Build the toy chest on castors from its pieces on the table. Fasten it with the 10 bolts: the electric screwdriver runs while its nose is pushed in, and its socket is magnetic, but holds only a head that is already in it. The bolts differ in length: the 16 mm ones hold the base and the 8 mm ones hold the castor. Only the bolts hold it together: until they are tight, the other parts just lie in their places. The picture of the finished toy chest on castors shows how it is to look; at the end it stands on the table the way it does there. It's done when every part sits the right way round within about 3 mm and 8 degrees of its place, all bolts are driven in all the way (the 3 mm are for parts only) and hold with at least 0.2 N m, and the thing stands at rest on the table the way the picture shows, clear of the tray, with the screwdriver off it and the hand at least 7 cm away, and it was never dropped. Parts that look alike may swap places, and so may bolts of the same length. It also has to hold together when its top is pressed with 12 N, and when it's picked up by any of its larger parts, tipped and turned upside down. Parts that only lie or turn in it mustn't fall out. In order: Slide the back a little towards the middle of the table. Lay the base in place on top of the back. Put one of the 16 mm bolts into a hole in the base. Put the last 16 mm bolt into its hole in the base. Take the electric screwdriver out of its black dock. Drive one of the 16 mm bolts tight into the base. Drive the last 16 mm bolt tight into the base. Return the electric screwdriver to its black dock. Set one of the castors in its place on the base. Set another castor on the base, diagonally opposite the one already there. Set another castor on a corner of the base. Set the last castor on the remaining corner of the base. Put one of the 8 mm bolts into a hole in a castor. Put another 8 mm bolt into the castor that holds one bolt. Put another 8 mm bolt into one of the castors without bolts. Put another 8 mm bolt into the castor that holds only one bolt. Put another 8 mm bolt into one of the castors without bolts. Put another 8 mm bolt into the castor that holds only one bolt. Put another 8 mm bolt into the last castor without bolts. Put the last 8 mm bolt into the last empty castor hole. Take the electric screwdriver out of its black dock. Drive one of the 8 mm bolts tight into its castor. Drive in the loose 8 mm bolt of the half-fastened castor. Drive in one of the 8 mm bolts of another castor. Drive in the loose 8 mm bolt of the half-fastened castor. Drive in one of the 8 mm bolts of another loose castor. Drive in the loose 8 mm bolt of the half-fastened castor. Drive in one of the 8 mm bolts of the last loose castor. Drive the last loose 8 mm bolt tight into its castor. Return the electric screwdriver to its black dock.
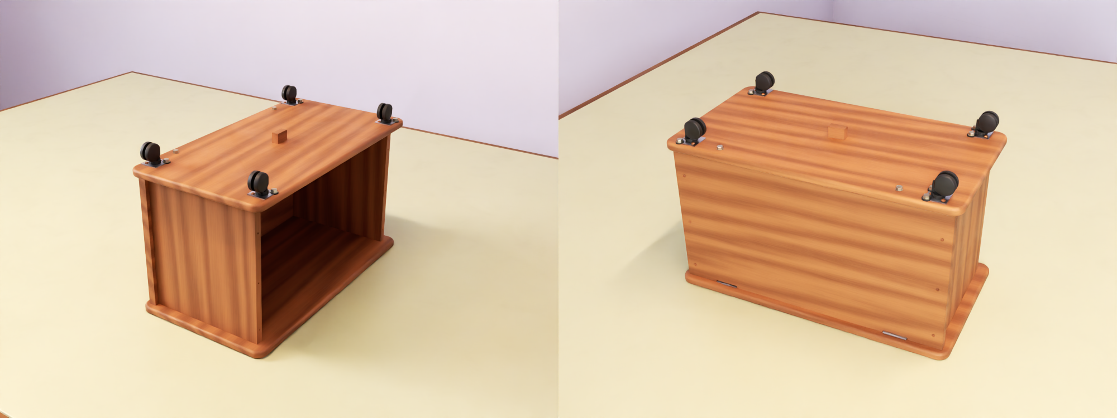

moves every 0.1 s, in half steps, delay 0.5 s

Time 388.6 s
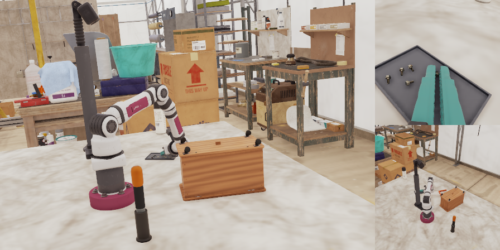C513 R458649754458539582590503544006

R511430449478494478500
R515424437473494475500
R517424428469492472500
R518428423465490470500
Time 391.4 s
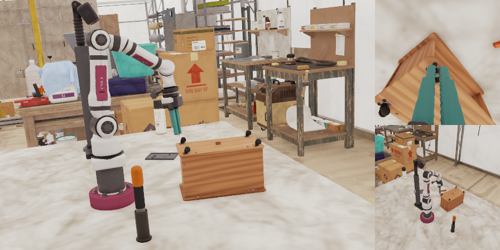C513 R484601647510599492563500577006

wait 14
R499502498
R499506498
R499508498499500498500
R500510500
R500512500501500497500
R500514500
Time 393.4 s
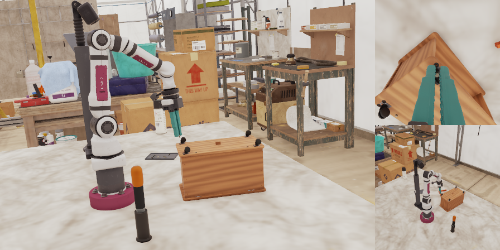C513 R484602646510599491563500577006

R499512498
R500510500
R500510500
R500508500
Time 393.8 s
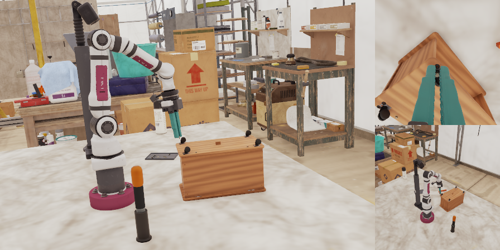C513 R484604646511599491563500577006

hold
R500502500
R500502500
hold
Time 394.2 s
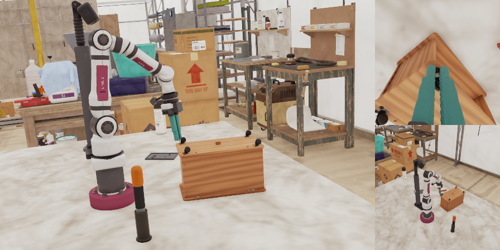C513 R484606646512599491563499577006

R500502500
hold
hold
hold
hold
